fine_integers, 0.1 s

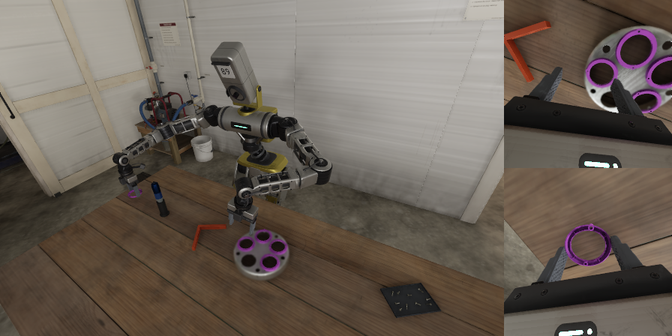R 473 -500 48, 0 0 -100, 17 98 0, 73. L 459 210 116, 0 -17 -99, -7 98 -17, 82. Base. Camera 1023 673 854, -69 -48 -54, -53 85 -7
47330,-50017,4755,-2751,-31285,-24,7332,45871,20990,11594,1137,-31238,2714,8211,0,0,0

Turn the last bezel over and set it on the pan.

46276,-48263,9149,-3417,-31078,-968,6856,44182,17641,15108,1113,-30515,6889,8611,-10,-5,-2
